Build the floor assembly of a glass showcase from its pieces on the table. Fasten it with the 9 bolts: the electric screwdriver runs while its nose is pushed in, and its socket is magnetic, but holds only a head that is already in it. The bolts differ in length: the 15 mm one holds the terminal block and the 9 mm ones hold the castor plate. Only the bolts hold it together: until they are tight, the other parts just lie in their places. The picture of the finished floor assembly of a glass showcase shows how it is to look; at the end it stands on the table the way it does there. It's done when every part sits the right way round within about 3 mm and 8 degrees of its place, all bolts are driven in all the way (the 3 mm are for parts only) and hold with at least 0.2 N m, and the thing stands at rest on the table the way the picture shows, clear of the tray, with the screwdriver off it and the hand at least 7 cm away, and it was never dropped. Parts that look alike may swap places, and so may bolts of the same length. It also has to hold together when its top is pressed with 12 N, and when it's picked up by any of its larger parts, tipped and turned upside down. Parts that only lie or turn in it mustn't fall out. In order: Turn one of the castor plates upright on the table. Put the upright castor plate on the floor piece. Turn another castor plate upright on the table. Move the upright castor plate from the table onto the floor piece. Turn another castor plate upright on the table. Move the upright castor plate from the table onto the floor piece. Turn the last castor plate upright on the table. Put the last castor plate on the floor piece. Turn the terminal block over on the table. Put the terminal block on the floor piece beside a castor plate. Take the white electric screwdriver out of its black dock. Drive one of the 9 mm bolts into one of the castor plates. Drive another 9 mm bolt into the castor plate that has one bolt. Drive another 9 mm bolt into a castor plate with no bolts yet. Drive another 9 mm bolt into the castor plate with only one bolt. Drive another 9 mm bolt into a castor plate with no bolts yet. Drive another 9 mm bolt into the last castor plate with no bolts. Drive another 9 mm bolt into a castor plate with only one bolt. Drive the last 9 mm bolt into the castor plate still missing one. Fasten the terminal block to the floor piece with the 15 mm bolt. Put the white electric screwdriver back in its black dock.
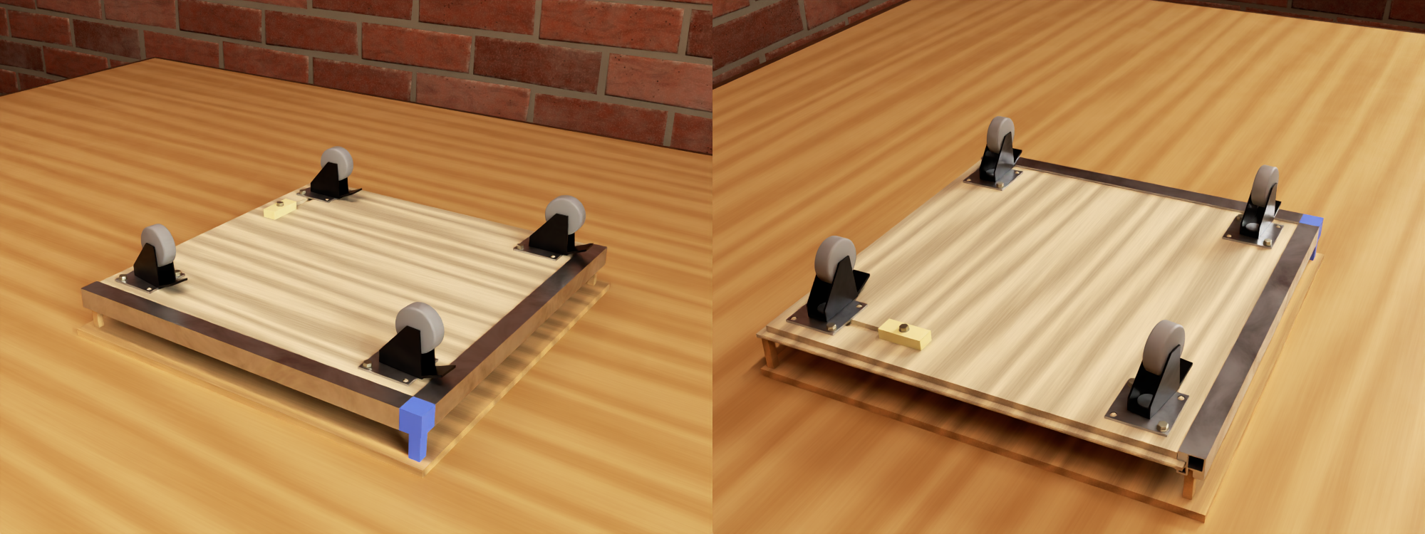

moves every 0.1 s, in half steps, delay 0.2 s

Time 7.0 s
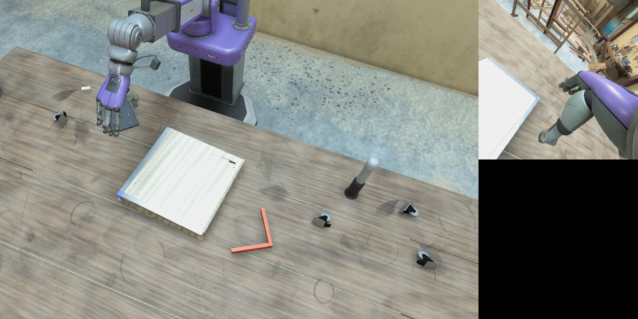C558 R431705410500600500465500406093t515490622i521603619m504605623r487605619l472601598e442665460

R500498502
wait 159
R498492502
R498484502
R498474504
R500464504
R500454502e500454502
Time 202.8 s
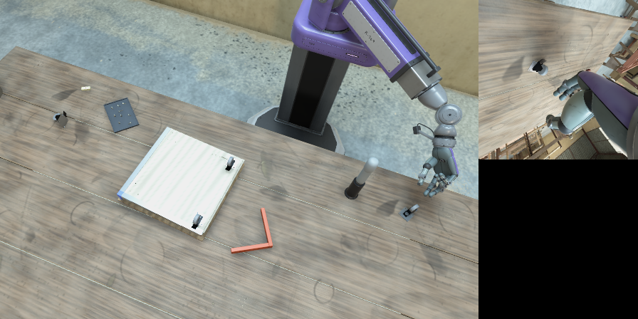C558 R659740379438533429572561466042t515519622i524576623m506576623r492531578l482532570e657697441

R499504494503520470500
R498506496503520470500
R496506496503520470500
R497508494503522470500
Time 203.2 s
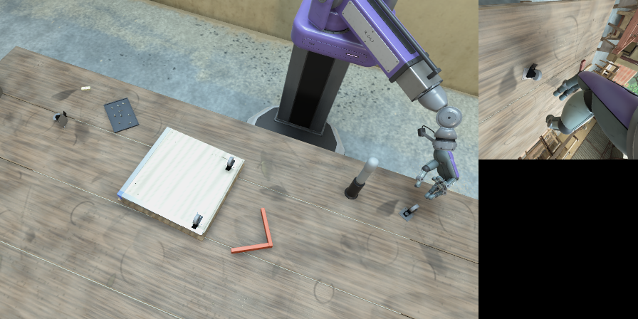C558 R659742378437548439578545456042t515519622i524576623m506576623r492531578l482532570e656696439

R499508494505522470500
R499510494505522470500
R499510494505522470500
R501512494505522470500
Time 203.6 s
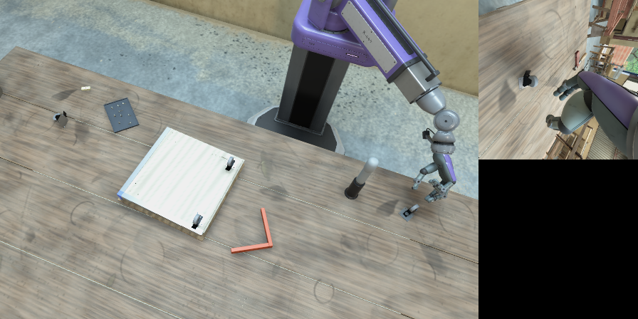C558 R659745377441563450578529444042t515519622i524576623m506576623r492531578l482532570e653696435

R500512496504522472500
R498514496504522472500
R496514496506522472500
R496516496506524472500
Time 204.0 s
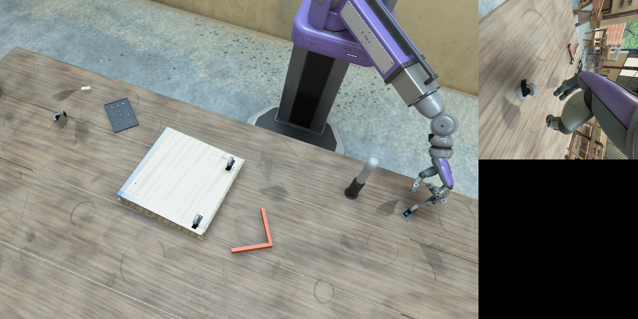C558 R660748376448577462572515432042t515519622i524576623m506576623r492531578l482532570e651697432

R495518494506524472500
R495522494506524474500
R496526496508522475500
R496524496508520477500
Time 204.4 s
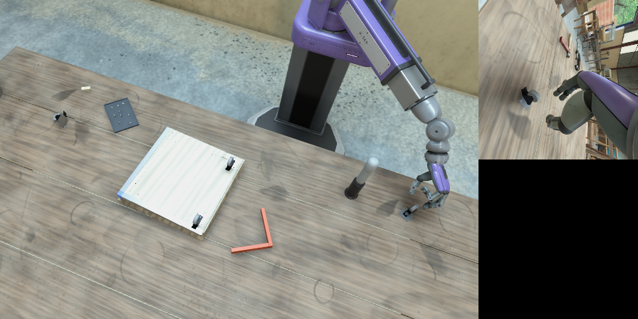C558 R660753375460588474560505420042t515519622i524576623m506576623r492531578l482532570e649700429

R496516498505516484500
R496510500503510490500
R498504502500504496500
hold
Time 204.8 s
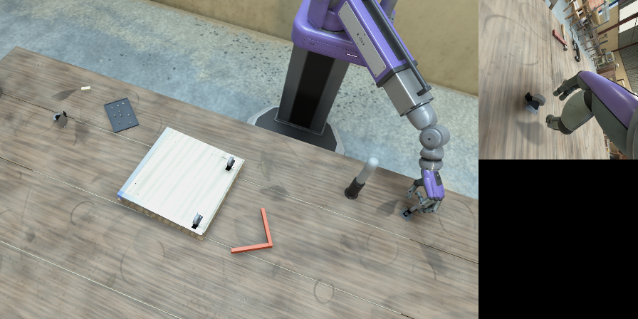C558 R660758374470594484549501413042t515519622i524576623m506576623r492531578l482532570e647702427

hold
hold
hold
hold
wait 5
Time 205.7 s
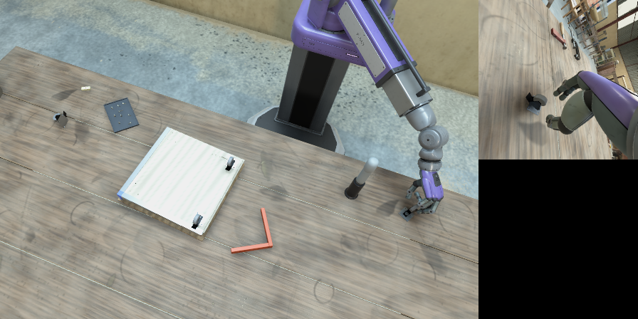C558 R660758374470594484548500413042t515519622i524576623m506576623r492531578l482532570e647702427

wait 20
R504502502
R512510505
R518520506
R521528508
R514532503
R500532498
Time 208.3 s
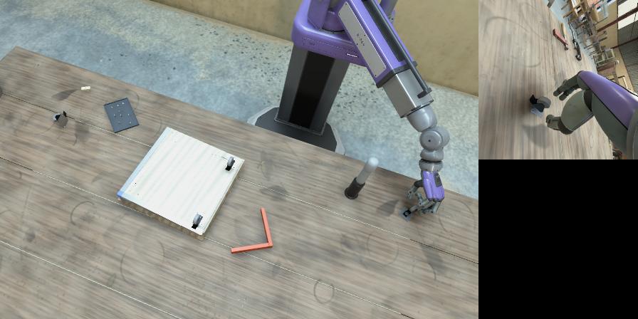C558 R663762375470594484548500412042t515519622i524576623m506576623r492531578l482532570e650706427

R492530495
R492524497
R496516498
R498508500
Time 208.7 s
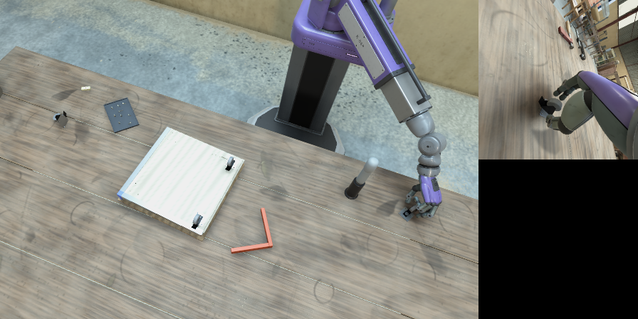C558 R663769375470594484548500412042t515519622i524576623m506576623r492531578l482532570e650712426

R498502500
hold
hold
hold
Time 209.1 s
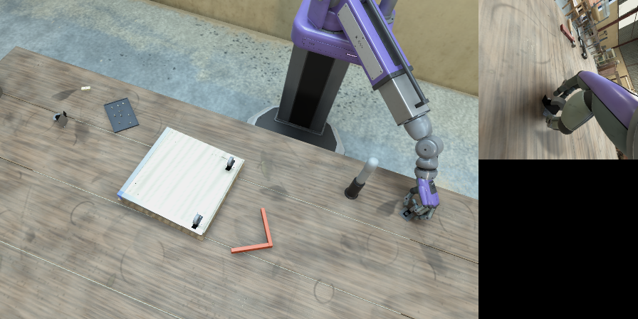C558 R663771374470594484548500413042t515519622i524576623m506576623r492531578l482532570e650713426

hold
Rt500502500i500498500m500499500
Rt500506500i500494500m500496500
hold
Rt500505500i500494500m500496500
Rt500504500i500494500m500496500
Rt500504500i500494500m500496500
Rt500504500i500494500m500496501
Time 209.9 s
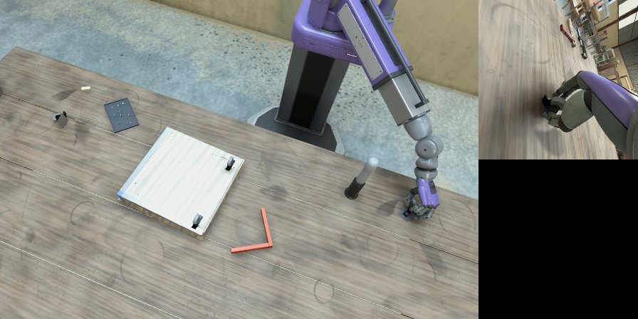C558 R663771374470594484548500413030t515525622i524569623m506571623r492531578l482532570e650713426

Rt500505500i500494499m500496500
Rt500505500i500494499m500495500
Rt500505500m500494500
Rt500505500i499500500m500495500
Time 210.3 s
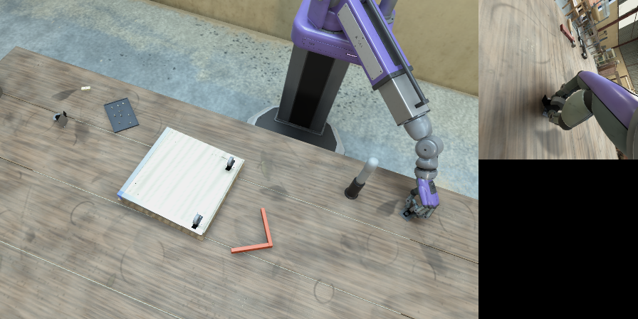C558 R663771374470594484548500413018t515530622i524561623m506566623r492531578l482532570e650713426

Rt500500499i499502501m500495500
Rm500495500
Rt500507497i500496499m500497498
Rt501515495i499492498m500495497r500499496l501499497
